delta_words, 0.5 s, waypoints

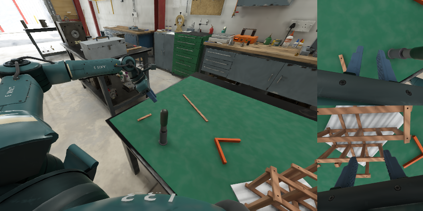R 438 280 88, 0 100 0, -86 0 51, 50. L -23 351 492, 53 85 3, 12 -4 -99, 27. Base. Head 30 39. Camera 553, 0 63 77, 100 0 0

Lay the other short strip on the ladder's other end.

R right 0 L left 45 down 84 away 43 tipnear 8 ccw 20 tipleft 24 open 23 B500500500
